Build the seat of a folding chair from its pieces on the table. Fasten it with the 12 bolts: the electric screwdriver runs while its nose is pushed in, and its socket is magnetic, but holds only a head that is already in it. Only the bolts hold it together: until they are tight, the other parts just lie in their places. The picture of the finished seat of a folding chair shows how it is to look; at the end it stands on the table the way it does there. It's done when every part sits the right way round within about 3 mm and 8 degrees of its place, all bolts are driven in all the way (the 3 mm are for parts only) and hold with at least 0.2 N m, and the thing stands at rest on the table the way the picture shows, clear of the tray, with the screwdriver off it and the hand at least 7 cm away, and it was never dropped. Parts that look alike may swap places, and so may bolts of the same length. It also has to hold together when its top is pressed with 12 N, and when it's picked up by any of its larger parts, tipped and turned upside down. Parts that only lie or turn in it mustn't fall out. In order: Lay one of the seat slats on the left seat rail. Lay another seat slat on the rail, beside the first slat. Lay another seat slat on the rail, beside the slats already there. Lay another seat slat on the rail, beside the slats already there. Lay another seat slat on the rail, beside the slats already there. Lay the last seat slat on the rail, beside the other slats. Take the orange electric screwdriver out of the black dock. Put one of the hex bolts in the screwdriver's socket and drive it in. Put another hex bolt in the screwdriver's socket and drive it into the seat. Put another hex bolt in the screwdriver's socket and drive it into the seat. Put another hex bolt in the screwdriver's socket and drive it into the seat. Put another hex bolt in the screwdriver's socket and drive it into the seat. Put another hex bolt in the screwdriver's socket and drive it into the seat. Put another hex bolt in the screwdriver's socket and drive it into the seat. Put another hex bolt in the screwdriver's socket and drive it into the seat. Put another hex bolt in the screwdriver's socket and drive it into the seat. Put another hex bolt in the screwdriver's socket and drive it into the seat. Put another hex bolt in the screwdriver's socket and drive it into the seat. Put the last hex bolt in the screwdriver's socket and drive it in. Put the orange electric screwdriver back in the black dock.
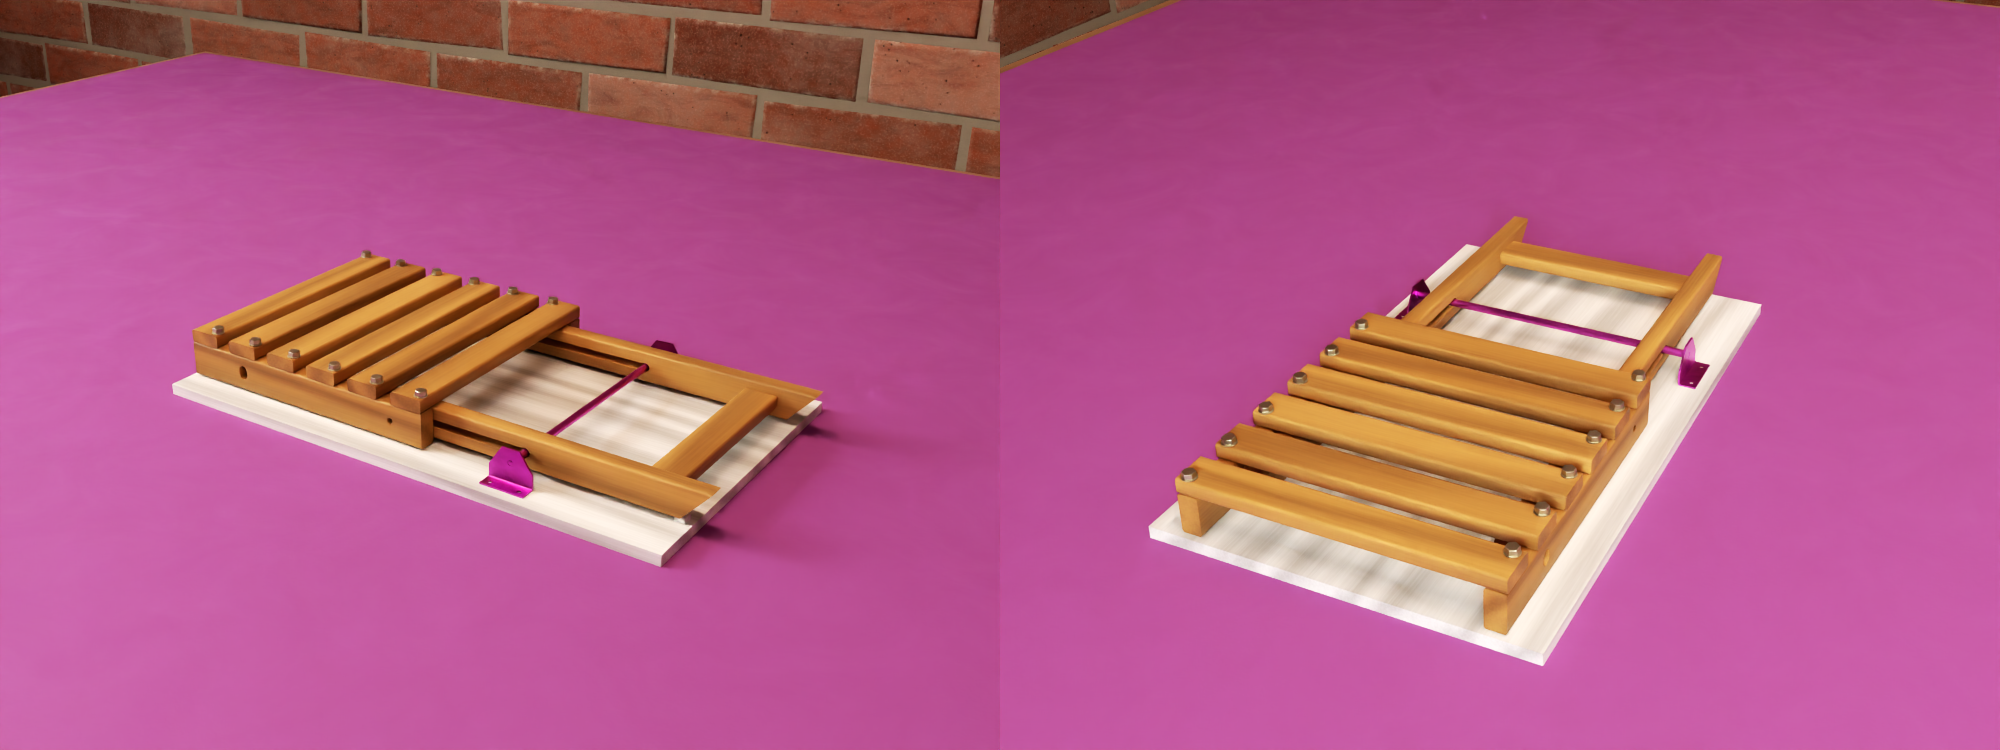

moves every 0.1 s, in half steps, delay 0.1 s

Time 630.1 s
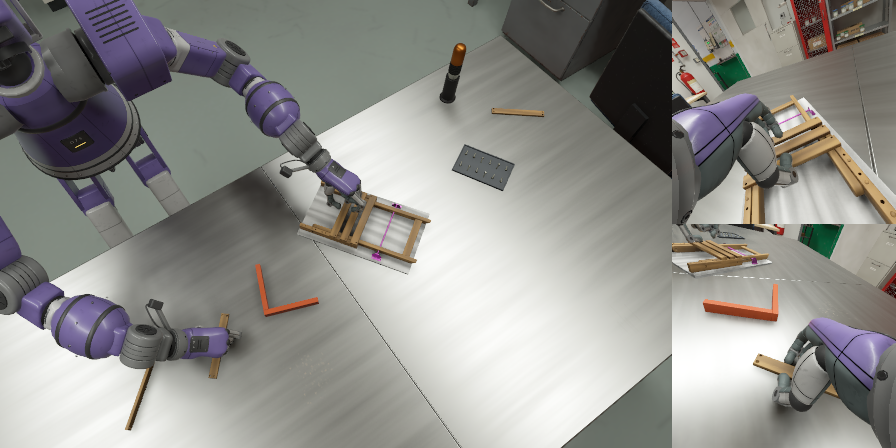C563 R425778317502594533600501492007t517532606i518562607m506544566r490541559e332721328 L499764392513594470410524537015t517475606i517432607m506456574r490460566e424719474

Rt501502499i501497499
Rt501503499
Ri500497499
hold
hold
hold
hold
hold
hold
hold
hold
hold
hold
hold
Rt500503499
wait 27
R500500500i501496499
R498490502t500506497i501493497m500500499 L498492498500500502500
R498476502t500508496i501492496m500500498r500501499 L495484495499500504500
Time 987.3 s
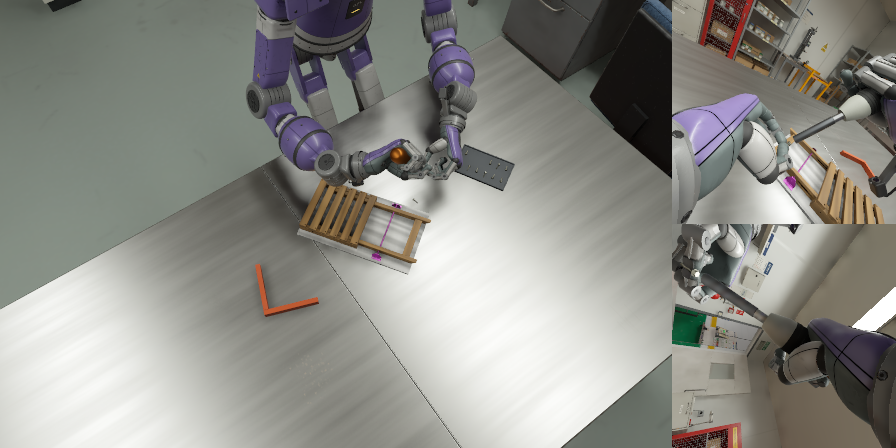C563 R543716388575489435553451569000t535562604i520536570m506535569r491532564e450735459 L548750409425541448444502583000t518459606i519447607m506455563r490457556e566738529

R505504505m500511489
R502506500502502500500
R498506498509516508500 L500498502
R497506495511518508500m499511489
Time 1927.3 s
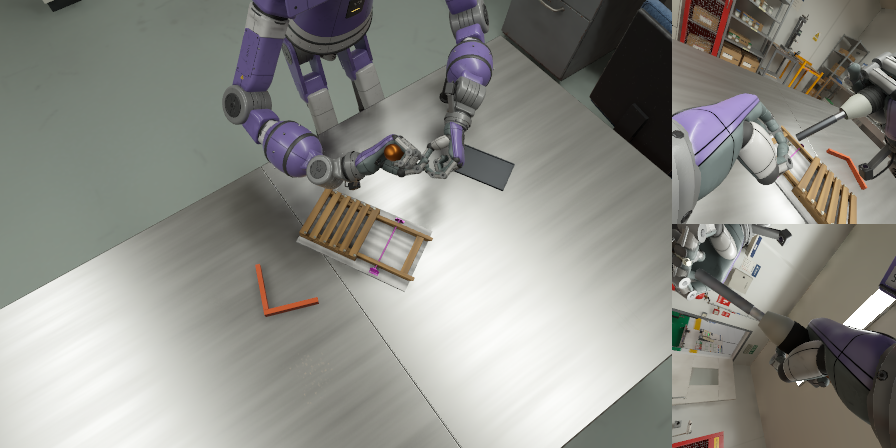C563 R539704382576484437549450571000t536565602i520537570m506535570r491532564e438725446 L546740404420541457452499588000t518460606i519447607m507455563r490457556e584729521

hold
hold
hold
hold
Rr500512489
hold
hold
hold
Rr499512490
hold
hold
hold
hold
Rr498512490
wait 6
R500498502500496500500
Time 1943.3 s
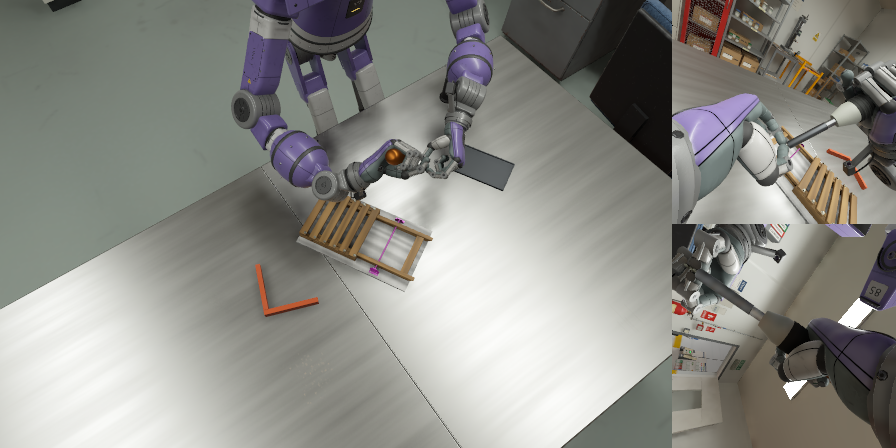C563 R541706384582476448535449579000t536565602i520537570m506535570r491532564e444725443 L546740405420541457452499588000t517462606i519446607m507455563r490457556e585729521

R476490496499502504500 L510500514509502498500t500505500i499494500m500500501
R458492496498504510500 L499504516515504495500t500503500m500501505r500502504
R436502502499506516500r498512490 L483510513522504492500t500502501m500500506r500503506
R419508509498508522500 L470518510527504487500m500500506r500503507
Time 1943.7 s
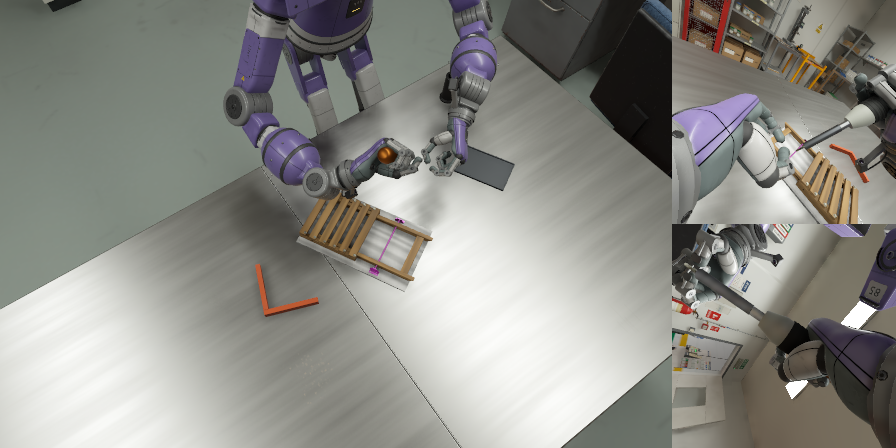C563 R533706384582480446540453578000t536565602i520537570m505535570r491532564e435722444 L546741408420548462454492588002t517466606i518440607m507456567r490459559e586728521

R406522515497510526500 L456522508528506483500m499500506r500501506
R397532519496510530500 L446524504526506479500m499501504
R396538521496510532500 L445524502519502475500m500501503
R398542521496510532500t498505497r499512490 L444528504511500476500m500500502r500500501e466510475
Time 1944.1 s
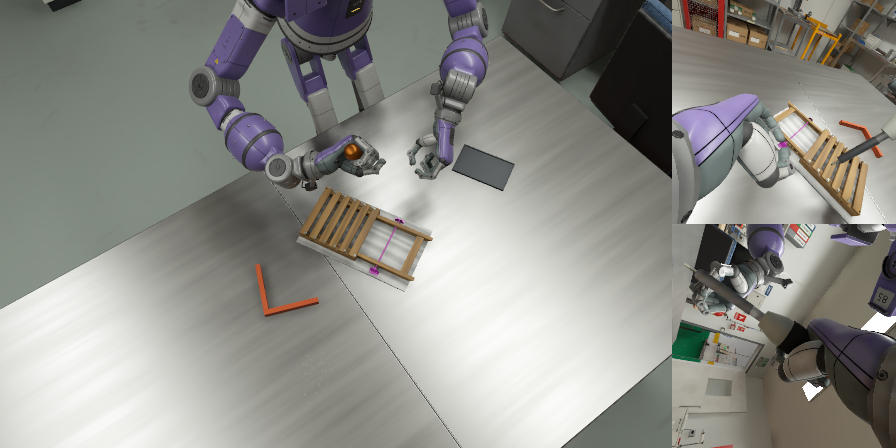C563 R513712388580495441554464576000t536565602i520537570m505535570r491532564e415712453 L537746409428564474454483587003t517466607i518440607m506457573r490460565e581729514

R409548519497510528500 L448536508502496480500
R421552518497508524500 L449544513495494483500
R439552513496508520500 L450550515488492488500
R458548508497506514500 L456550516485492491500
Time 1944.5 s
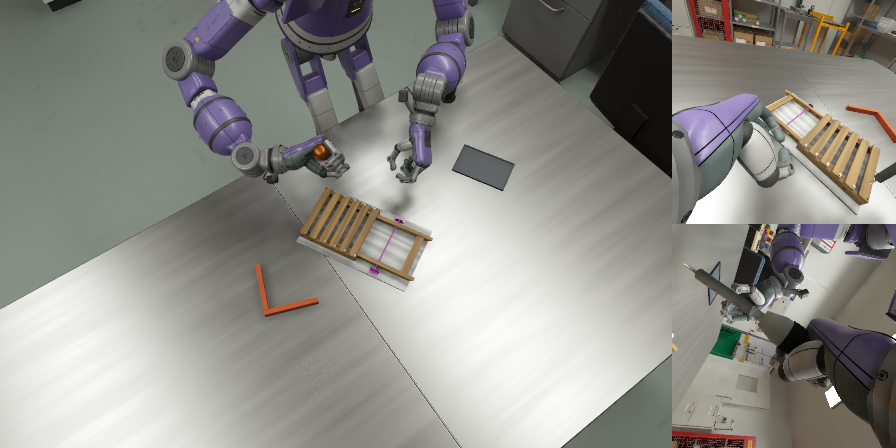C563 R495724392576508435565477573000t536565602i520537570m505535570r491532564e405704462 L525756412438572469449493586003t517466607i518440607m506457574r490460566e572733516

R477544504500502508500m500510487 L466544516487492495500
R492534500 L477532514491494496500
R500524498 L488522510494496499500
R502514500 L495512505496498499500
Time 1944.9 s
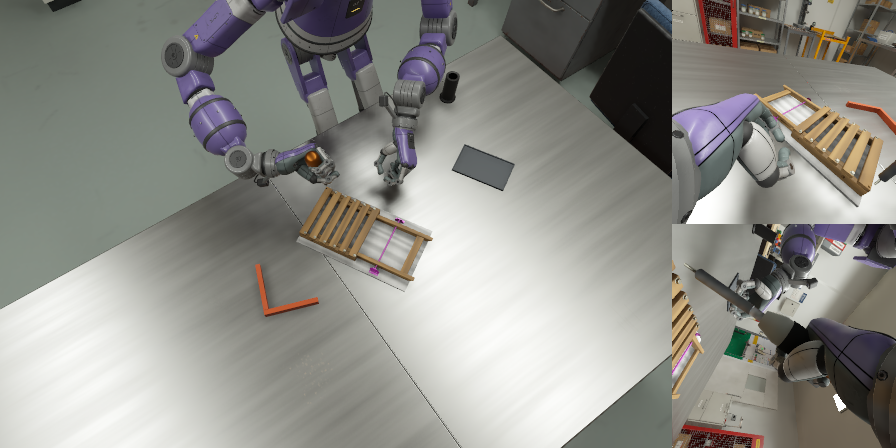C563 R493730392576509435565479573000t536565602i520537570m505535570r491532564e405705463 L521762414440571462446499584003t517466607i518440607m506457574r490460566e564737523

R502508500502502502500 L500506502498498500500
hold
hold
hold
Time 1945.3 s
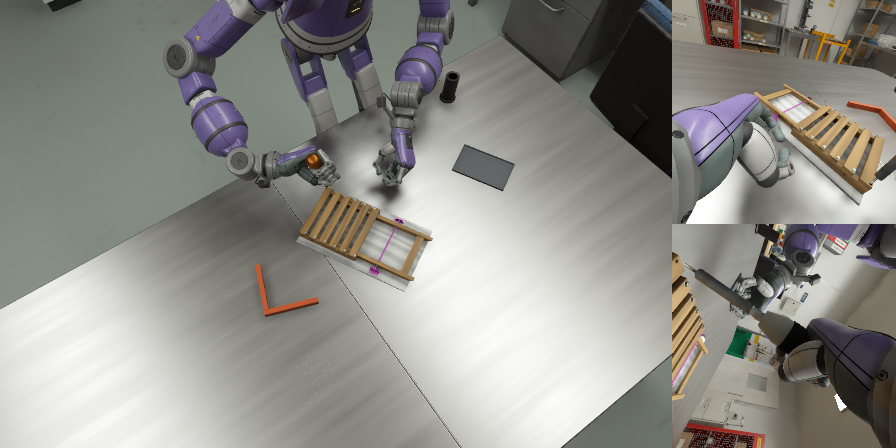C563 R493732392575510435566479572000t536565602i520537570m505535570r491532564e406706464 L521763414441571461445500584003t517466607i518440607m506457574r490460566e563737524

hold
hold
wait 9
Rm501510486
Rr500512490
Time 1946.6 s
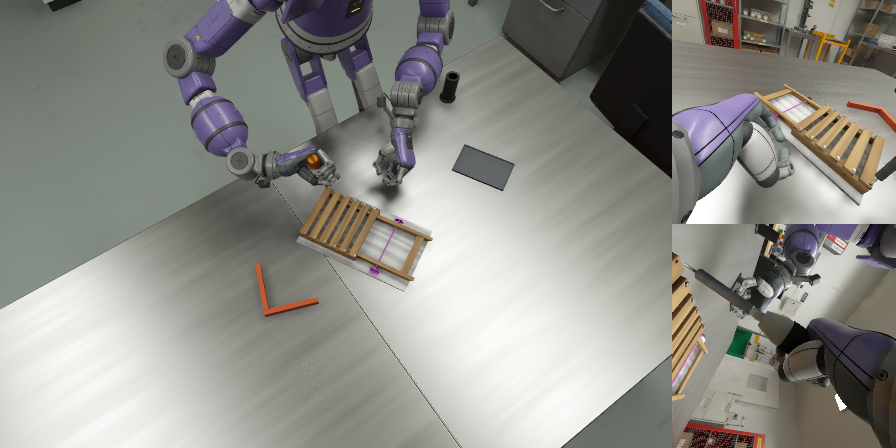C563 R493732392575510435566479572000t536565602i520537570m506535570r491532564e406706464 L521763414441571461445500584003t517466607i518440607m506457574r490460566e563737524

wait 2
Rm500510486r499512490
R498502500
R498506500500500502500
R500506500t499504497
R500504500500500502500m499510486
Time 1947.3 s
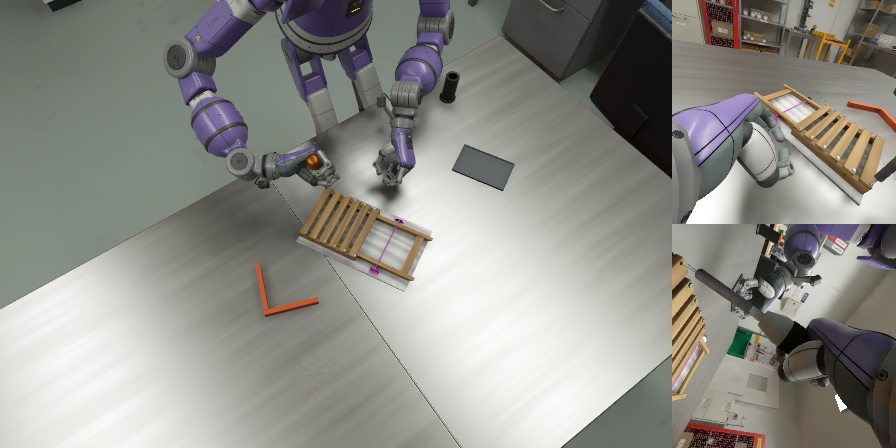C563 R493733392575510435566480572000t536565602i520537570m506535570r491532564e406706464 L521763414441571461445500584003t517466607i518440607m506457574r490460566e563737524

hold
R498502500r498512490
hold
R500500498
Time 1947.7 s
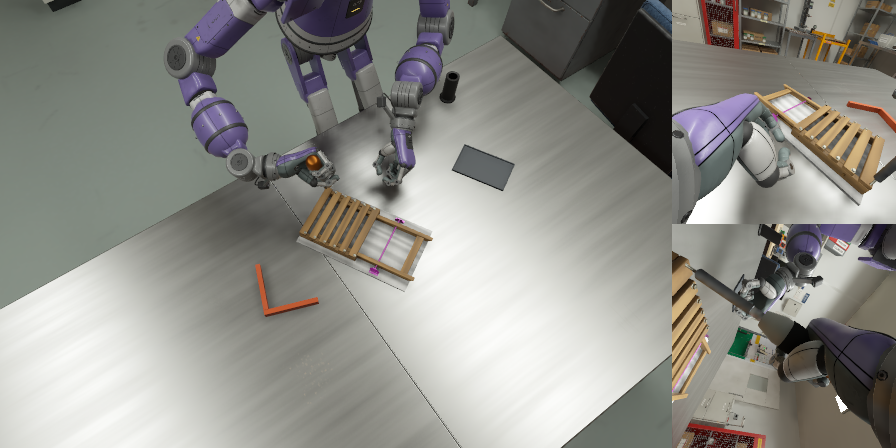C563 R493733392575510435566480572000t536565601i520537570m505535570r491532564e406706464 L521763414441571461445500584003t517466607i518440607m506457574r490460566e563737524

R504498503495500503500
R508494514488500508500t498504498i501509485
R512492525482500511500
R513492529479500512500
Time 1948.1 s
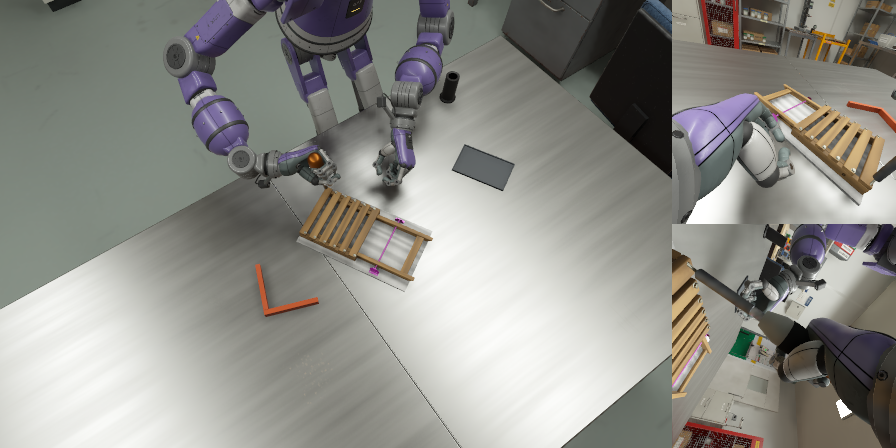C563 R494732394574508434567488574000t536565601i520537570m505535570r491532564e405705465 L521763414441571461445500584003t517466607i518440607m506457574r490460566e563737524

R515494529477498512500
R515496529477498512500
R512498523484500509500m500510486r499512490
R506500513
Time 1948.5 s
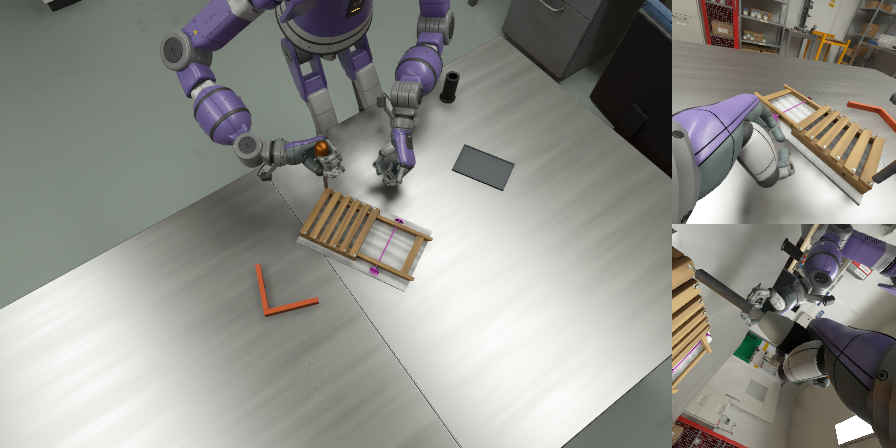C563 R497731400574503433567504574000t536565602i520537570m505535570r491532564e403704469 L521763414441571461445500584003t517466607i518440607m506457574r490460566e563737524

hold
R500502500500498502500
hold
Rt498505498
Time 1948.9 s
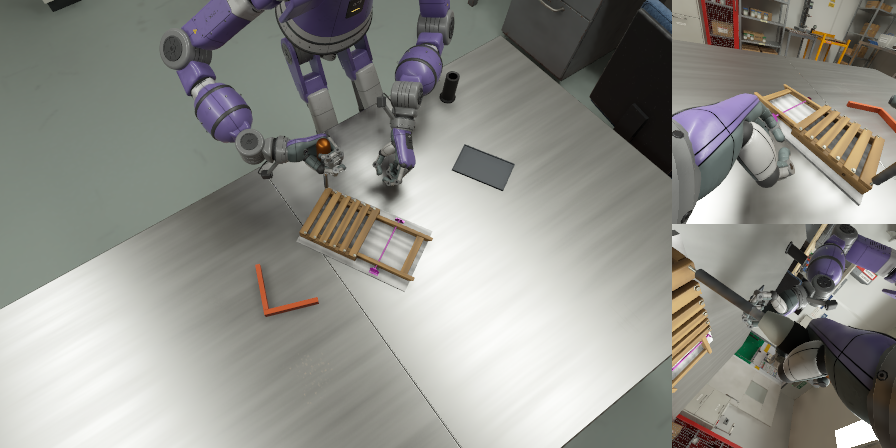C563 R497732400574503433566505575000t536565602i520537570m505535570r491532564e403704469 L521763414441571461445500584003t517466607i518440607m506457574r490460566e563737524

R500502500
hold
R500502500
hold
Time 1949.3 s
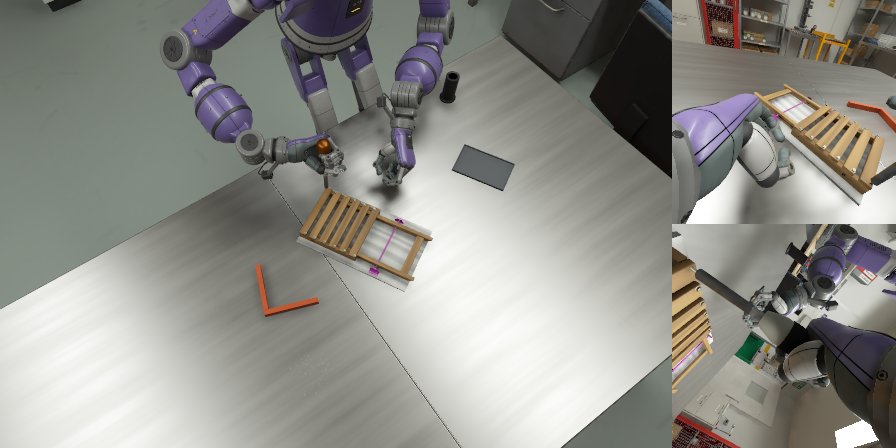C563 R497732400574503433566505575000t536565603i520537570m505535570r491532564e403704469 L521763414441571461445500584003t517466607i518440607m506457574r490460566e563737524

hold
hold
hold
Rt498505496
Ri502508485
hold
hold
hold
hold
hold
Rm501510486
hold
hold
Rt498505498
Rm500510486
hold
Rt498505497
hold
hold
hold
Rm499510486
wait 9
Rt498505496m500510486r500512490
hold
hold
Rt498505497r499512490
hold
hold
Rt498505498
hold
hold
Rt498505497
R500500500r498512490
R500504500500500500500
R500508500498500500500
R500508500
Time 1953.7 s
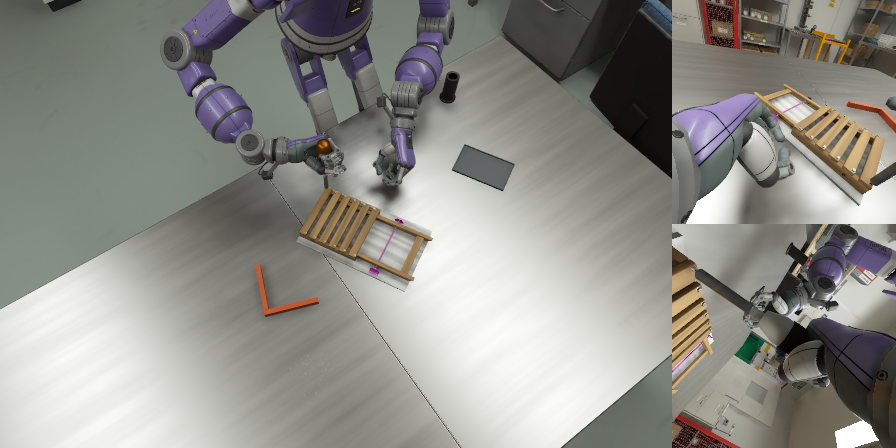C563 R497732400574503433567505574000t536565602i520537570m505535570r491532564e404705469 L521763414441571461445500584003t517466607i518440607m506457574r490460566e563737524

R500510500498500500500
L500500500
Rr499512490
hold
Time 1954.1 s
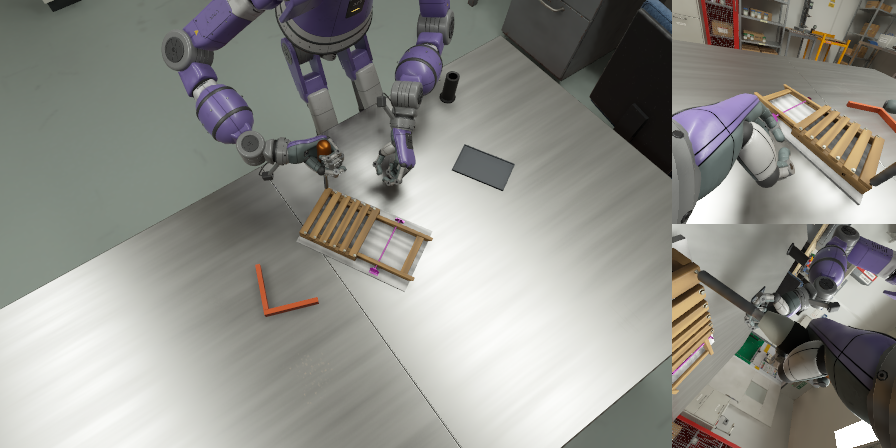C563 R498733400574503433567505574000t536565602i520537570m505535570r491532564e404705469 L521763414441571461445500584003t517466607i518440607m506457574r490460566e563737524

hold
hold
R500506500
Ri501509485
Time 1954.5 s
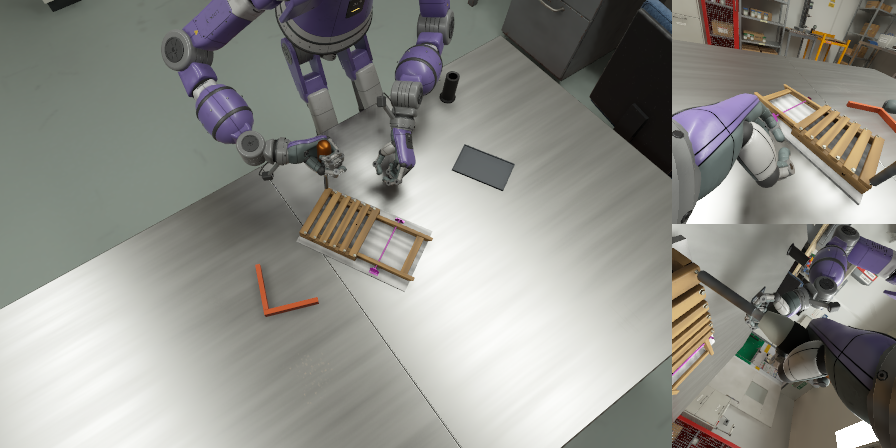C563 R498733400574503433566506574000t536565602i520537570m505535570r491532564e404705469 L521763414441571461445500584003t517466607i518440607m506457574r490460566e563737524

hold
R498506498
Rm501510486
hold
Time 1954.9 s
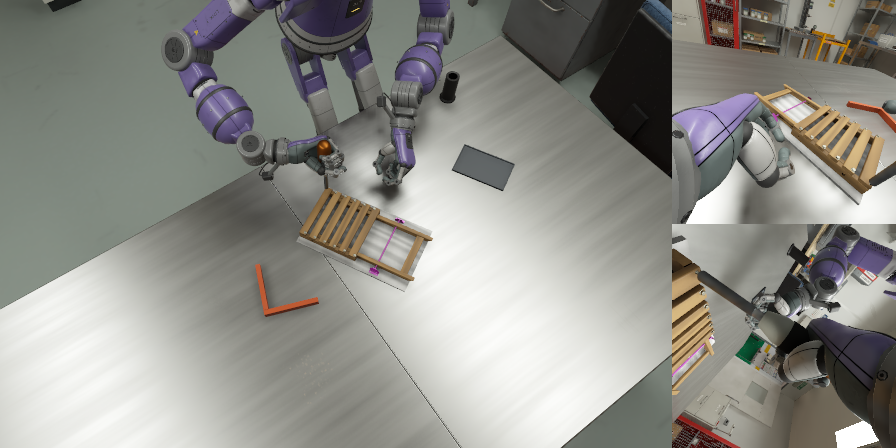C563 R498734400574503433566506575000t535565602i519537570m505535570r491532564e404705469 L521763414441571461445500584003t517466607i518440607m506457574r490460566e563737524

R500506500t499505496
hold
Ri502509485
R498506500
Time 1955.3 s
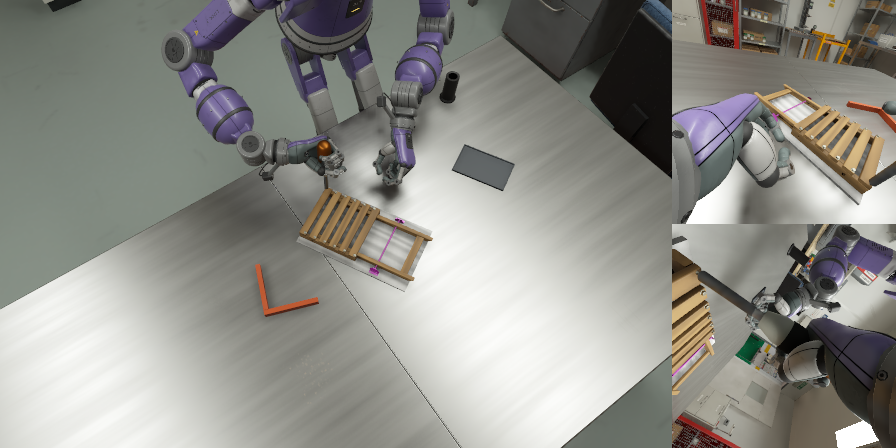C563 R498734400574503433566506574000t536566601i520537570m506535570r491532564e404705469 L521763414441571461445500584003t517466607i518440607m506457574r490460566e563737524

Rm500510486
hold
R500508500t498505498r500512490
hold
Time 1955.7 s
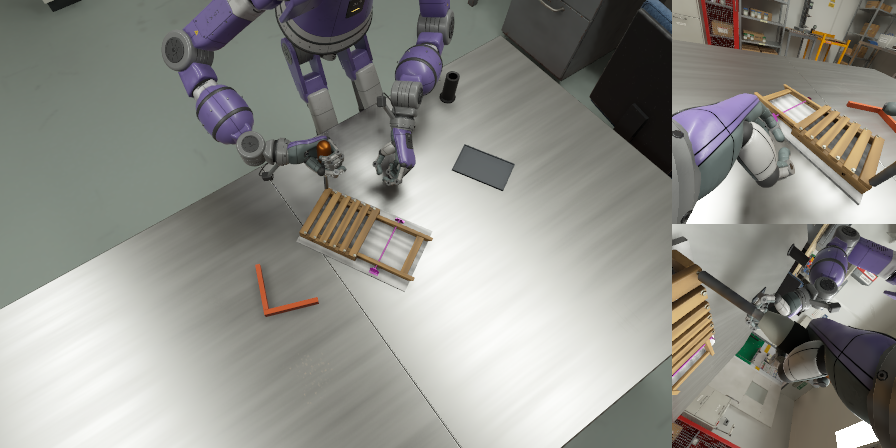C563 R498734400574503433566506574000t536566601i520537570m506535570r491532564e404705469 L521762414441571461445500584003t517466607i518440607m506457574r490460566e563737524

hold
Rt498505497r499512490
hold
hold
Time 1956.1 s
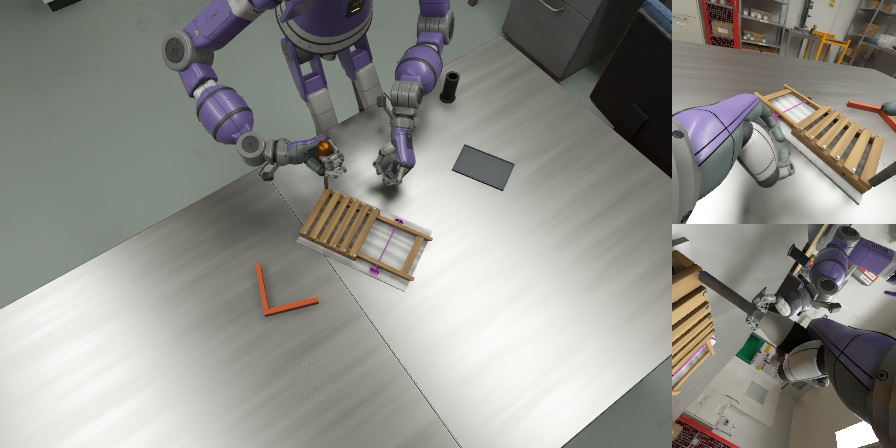C563 R498734400574503433566506575000t536565602i520537570m506535570r491532564e404705469 L521762414441571461445500584003t517466607i518440607m506457574r490460566e563737524

hold
hold
Rm499510486
R498508500
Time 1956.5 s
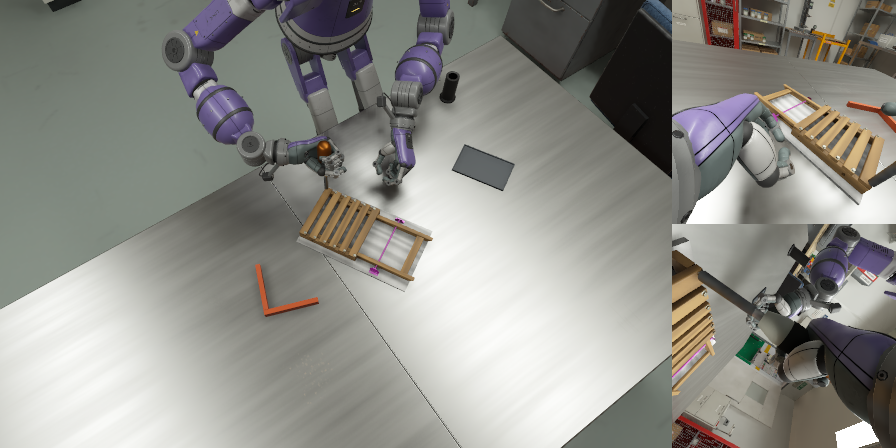C563 R498734400574503433566506575000t536565602i520537570m506535570r491532564e404705469 L521762414441571461445500584003t517466607i518440607m506457574r490460566e563737524

hold
hold
hold
hold
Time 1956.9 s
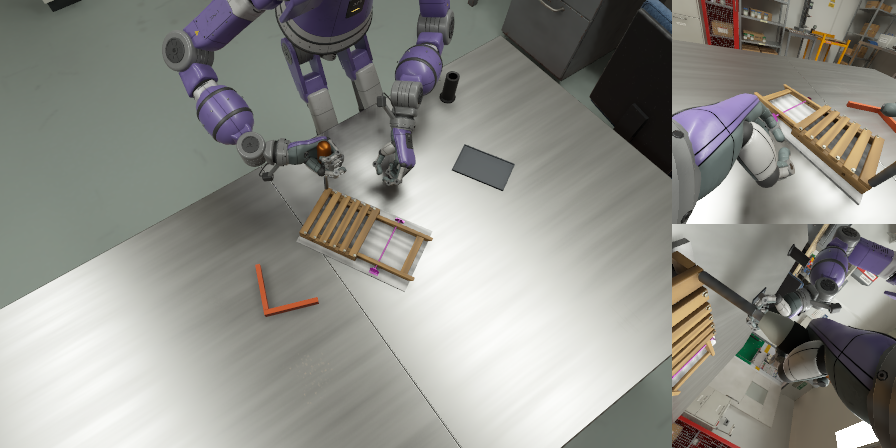C563 R498734400574503433566506575000t536565602i520537570m505535570r491532564e404705469 L521762414441571461445500584003t517466607i518440607m506457574r490460566e563737524

Rm500510486
hold
Rr498512490
hold
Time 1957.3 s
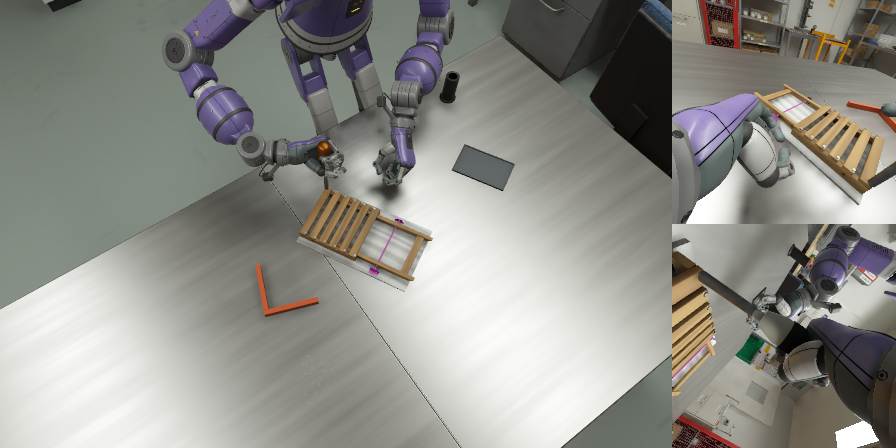C563 R498734400574503433566506574000t536565602i520537570m505535570r491532564e404705469 L521762414441571461445500584003t517466607i518440607m506457574r490460566e563737524

R500508500
hold
hold
Rr499512490
